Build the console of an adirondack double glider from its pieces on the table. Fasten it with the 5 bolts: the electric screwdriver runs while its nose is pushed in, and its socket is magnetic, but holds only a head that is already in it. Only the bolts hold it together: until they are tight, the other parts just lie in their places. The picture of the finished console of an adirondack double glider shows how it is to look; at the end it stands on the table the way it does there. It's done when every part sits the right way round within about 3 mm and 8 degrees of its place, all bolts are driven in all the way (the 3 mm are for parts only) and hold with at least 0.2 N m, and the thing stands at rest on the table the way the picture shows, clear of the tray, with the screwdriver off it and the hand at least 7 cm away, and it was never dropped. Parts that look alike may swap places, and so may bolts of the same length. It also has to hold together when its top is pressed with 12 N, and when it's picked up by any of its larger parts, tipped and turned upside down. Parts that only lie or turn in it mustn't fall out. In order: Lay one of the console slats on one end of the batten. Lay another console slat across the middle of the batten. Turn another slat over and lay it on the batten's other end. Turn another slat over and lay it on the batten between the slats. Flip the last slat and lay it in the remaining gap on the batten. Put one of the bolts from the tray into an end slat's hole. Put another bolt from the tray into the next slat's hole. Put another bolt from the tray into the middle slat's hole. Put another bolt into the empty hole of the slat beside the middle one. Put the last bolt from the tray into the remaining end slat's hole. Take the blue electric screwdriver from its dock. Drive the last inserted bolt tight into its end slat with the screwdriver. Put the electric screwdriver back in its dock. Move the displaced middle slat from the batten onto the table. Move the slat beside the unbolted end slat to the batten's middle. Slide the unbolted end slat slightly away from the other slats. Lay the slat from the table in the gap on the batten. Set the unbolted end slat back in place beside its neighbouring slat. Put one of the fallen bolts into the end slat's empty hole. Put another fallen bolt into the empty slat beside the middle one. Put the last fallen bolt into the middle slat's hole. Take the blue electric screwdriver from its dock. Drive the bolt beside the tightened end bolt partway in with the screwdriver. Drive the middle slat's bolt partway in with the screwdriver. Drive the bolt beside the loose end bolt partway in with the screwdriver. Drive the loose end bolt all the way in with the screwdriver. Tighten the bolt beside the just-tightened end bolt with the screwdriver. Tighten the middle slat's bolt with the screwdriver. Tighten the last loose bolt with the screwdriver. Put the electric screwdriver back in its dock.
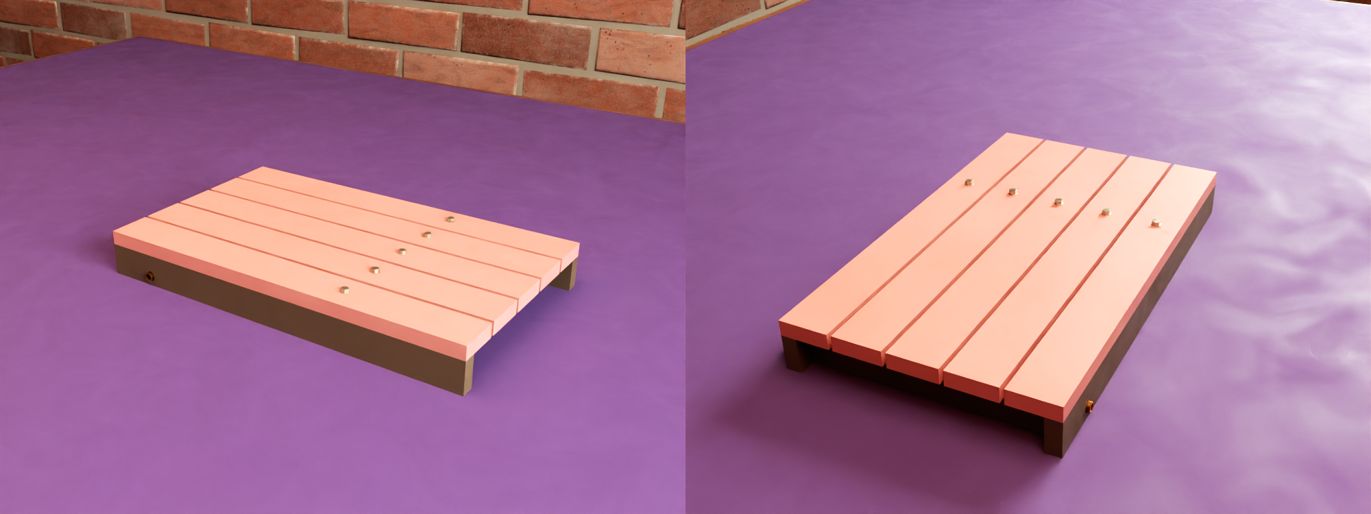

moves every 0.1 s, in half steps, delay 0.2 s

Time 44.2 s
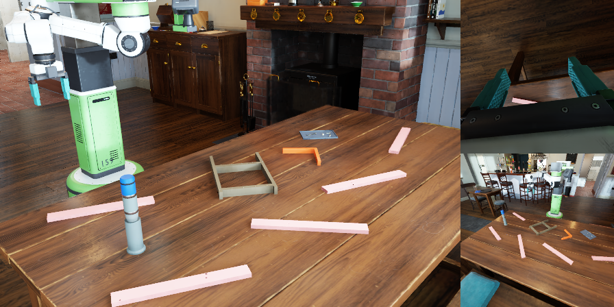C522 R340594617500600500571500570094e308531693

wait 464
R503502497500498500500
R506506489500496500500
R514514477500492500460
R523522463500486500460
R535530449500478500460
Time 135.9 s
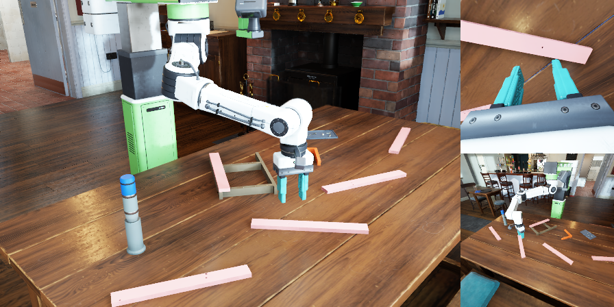C522 R534640512500600501402500482047e460565545

R507502496500562500500
R505502493500562500500
R507502493500562500500
R507502493500562500500
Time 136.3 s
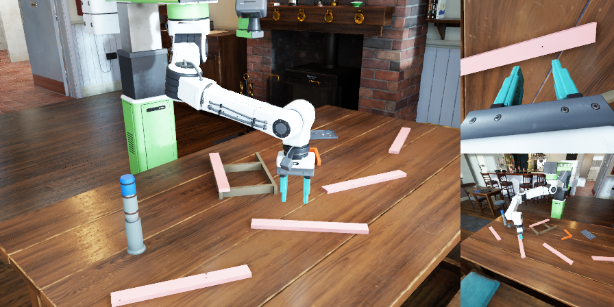C522 R535641511500600501404500527047e462565545

R506502495499562501500
R506502495499560501500
R507500493500560500500
R507502493500562500500
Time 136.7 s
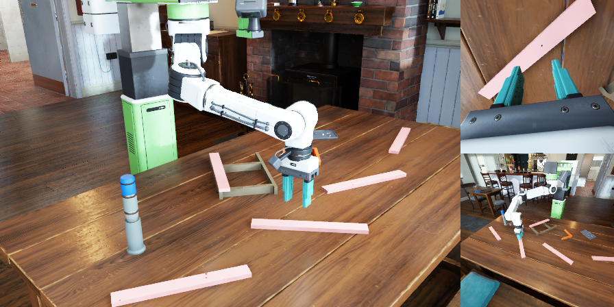C522 R537642510500600501426500568047e465565545

R507502496500562500500
R507502496500562500500
R506502495500560500500
R506508495500554500500
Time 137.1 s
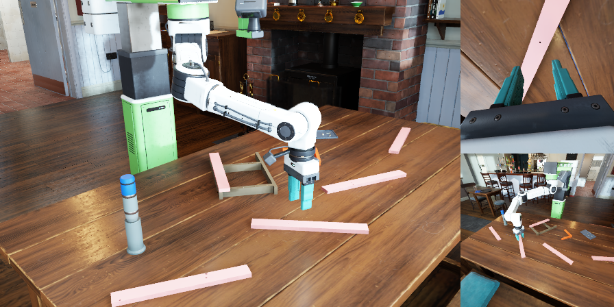C522 R539642509500600501464499593047e467566545

R504516496500548500500
R504522496500536500500
R504524499499522499500
R503520500499510499500
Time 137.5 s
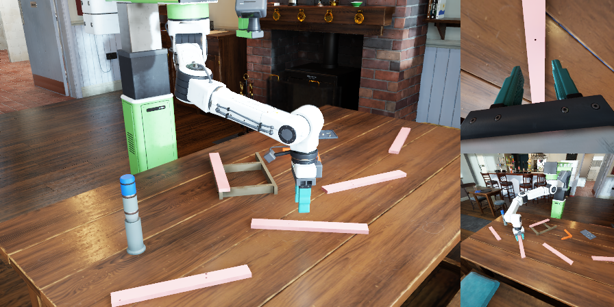C522 R540644507500600501504499600047e469567545

R500516500500504500500
R500508500
hold
hold
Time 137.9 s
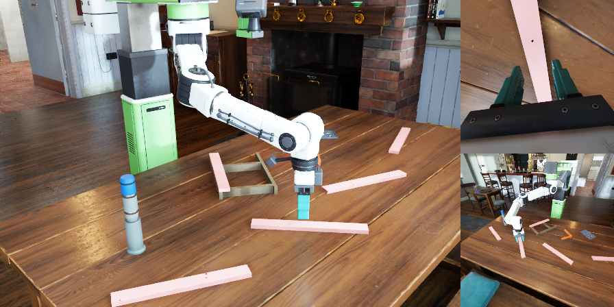C522 R540649507500600500515500599047e471570546

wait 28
R500500500
R503504500
R507510499
R513516496
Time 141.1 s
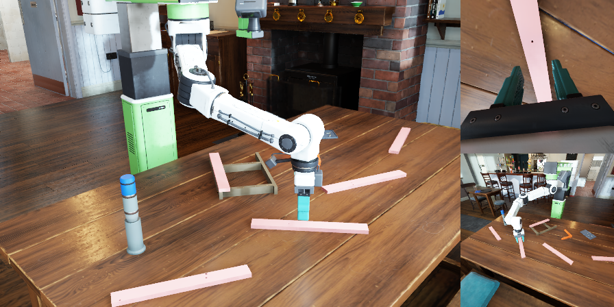C522 R540649507500600501515499599047e471570546

R519522497
R517526498
R510526499
R503518500
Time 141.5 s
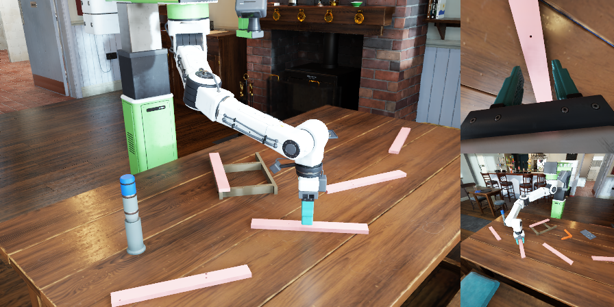C522 R543653507500600501515499599047e475572547

R500512500
hold
hold
R499500501500500500460
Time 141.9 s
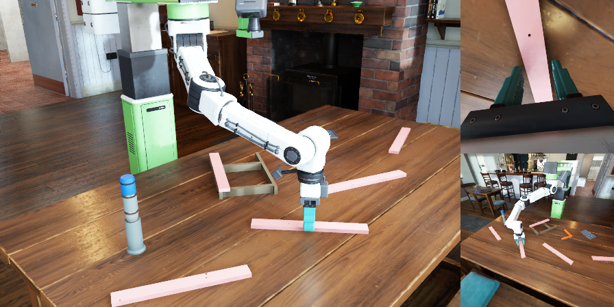C522 R544657506500600501515499599047e477575548

R499500501500500500460
R500498500500500500460
R500498500
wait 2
R500500500500500500462
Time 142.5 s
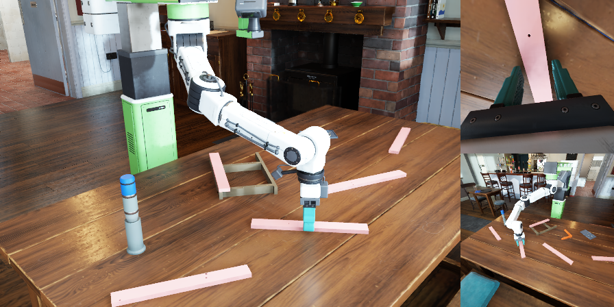C522 R544657507500600501515499599043e477575548

hold
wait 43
R500496500
R500490500
R501476501
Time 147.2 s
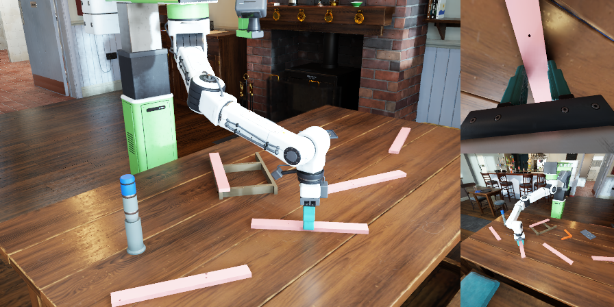C522 R544657507500600501515499599034e477575548

R501458501
R500446500
R499444499
R500450500
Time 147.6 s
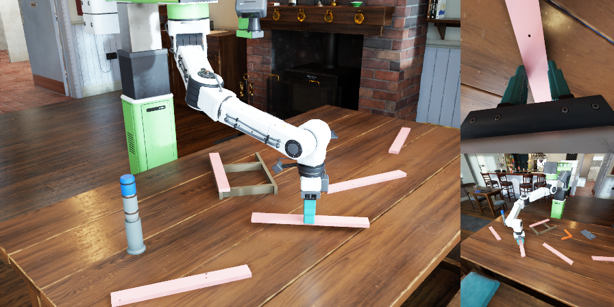C522 R544651507500600500515500599034e476572547

R500462500
R500476500
hold
hold
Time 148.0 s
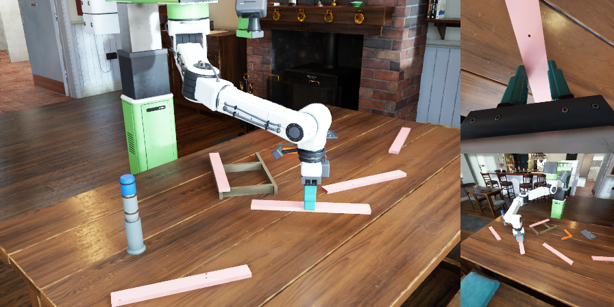C522 R544642507500600500515500599034e474566546

hold
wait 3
B501496500
B502486500
B504473500
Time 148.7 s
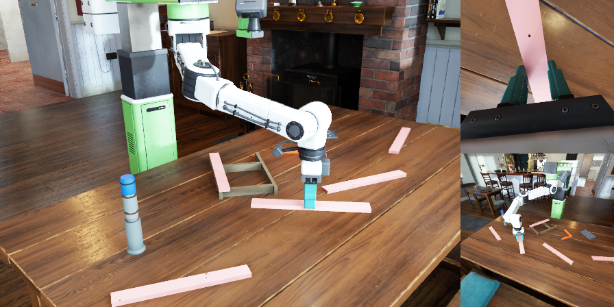C522 R544641506500600501515499599034e474566546

B506462500
B508453501
B509446501
B510442500
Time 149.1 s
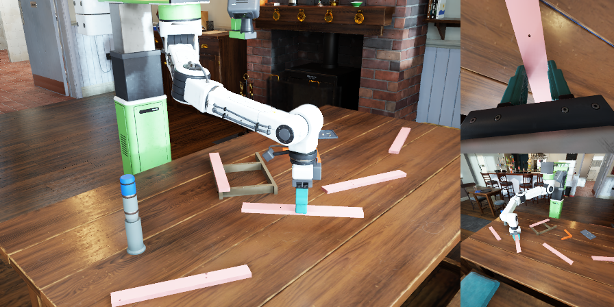C522 R536641499500600500515500599034e466566538

B510440500
B510441501
B509445501
B508453500
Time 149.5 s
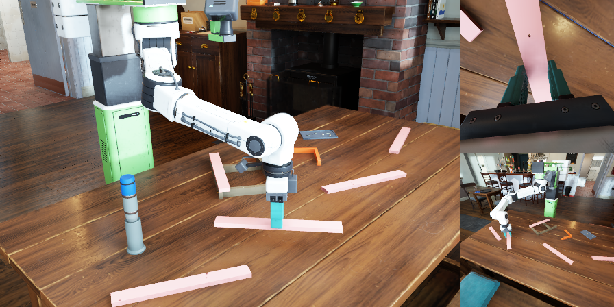C522 R518641481500600501515499599034e448566520

B506462500
B504473500
B503486500
R501498501
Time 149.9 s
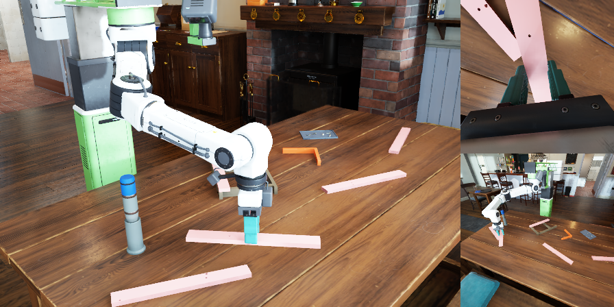C522 R503641466500600501514499599034e433566506

hold
hold
hold
hold
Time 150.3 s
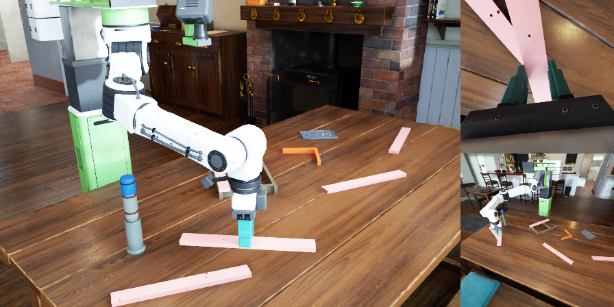C522 R501641464500600501514499599034e430566503

hold
hold
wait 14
R500498503500496500500
R500496508500490500500
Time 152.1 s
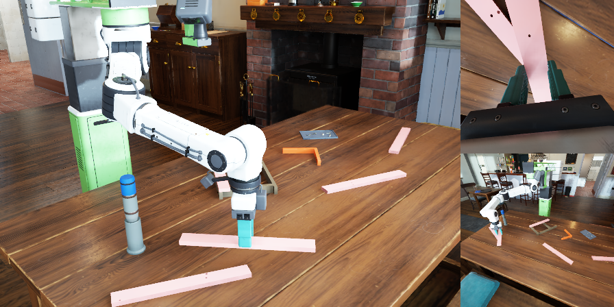C522 R501641464500600501514499599034e430566503

R499494520500480500500
R501494531500468500500
R501492543500454500500
R502490552500444500500
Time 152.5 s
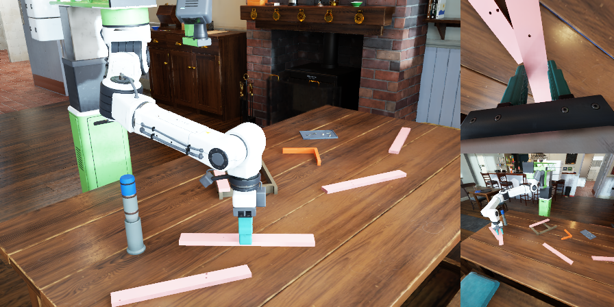C522 R501641467500600500503500600034e429565503

R500490557500440500500
R498492558501440501500
R498494558501438501500
R499494555500438500500
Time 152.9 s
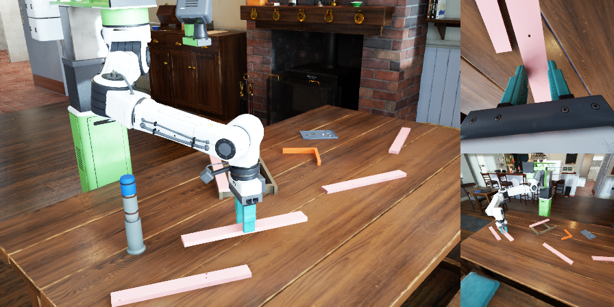C522 R501639478500600500463500593034e424563502

R500492554501438499500
R501492555501438499500
R501492555500440500500
R500492557500440500500
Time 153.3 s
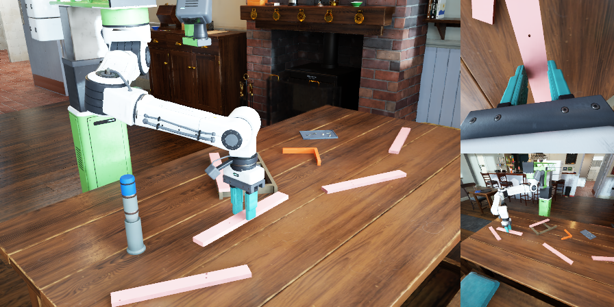C522 R501638490500600500425500566034e421561502

R500494557501438501500
R501496555501438501500
R503496557500438500500
R500496557500440500500
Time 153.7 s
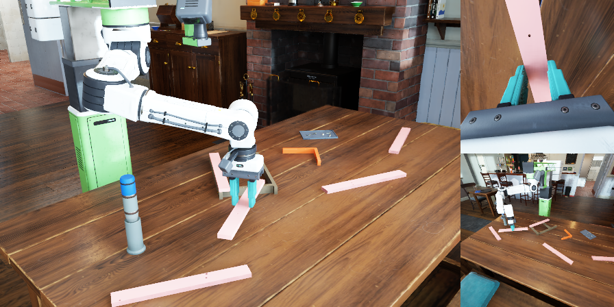C522 R501637502500600501403500525034e420560502

R500496557500440500500
R501496555500438500500
R501496555500438500500
R501496555500438500500
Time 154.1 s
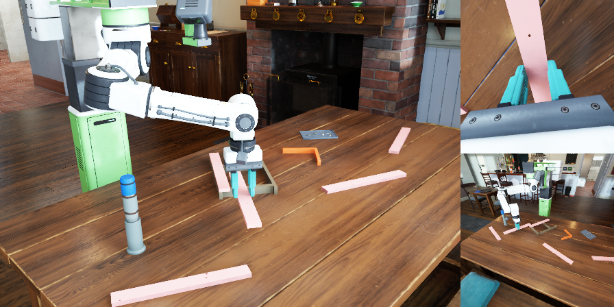C522 R501636514500600500402500480034e421559502

R501498558500438500500
R501500558501440501500
R500500557503440500500
R498498558501438499500
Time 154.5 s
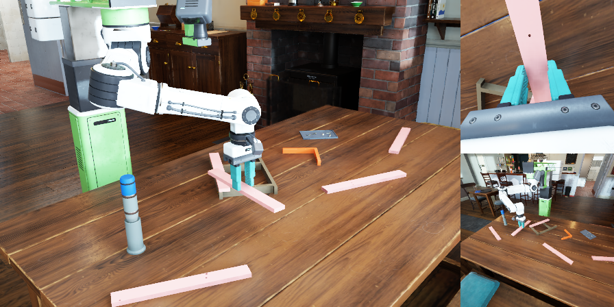C522 R501636526500600500422500438034e424557502

R498498558500438500500
R500498557500440500500
R501500555500440500500
R501502555500438500500e528506504
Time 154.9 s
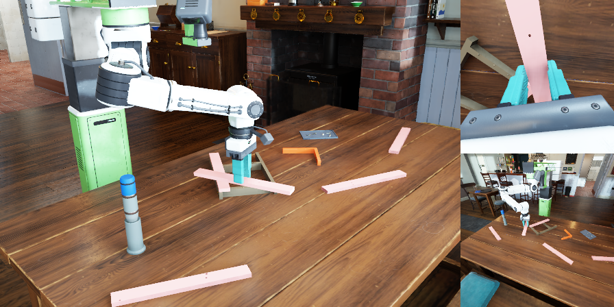C522 R501636538500600500458500409034e429557502

R500502557500438500500
R499504555500440500500
R500504557500438500500
R500504557501438501500
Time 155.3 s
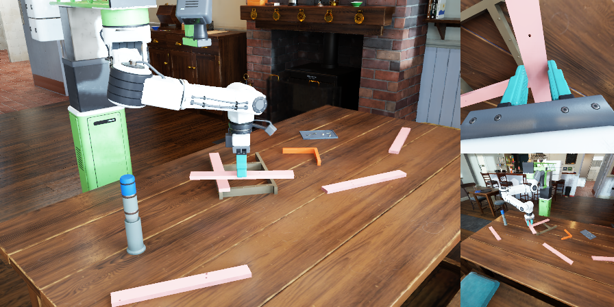C522 R501637550500600500503500400034e435557503

R500502557501440501500
R501504558500440500500
R501504558501438499500
R500506557501438499500
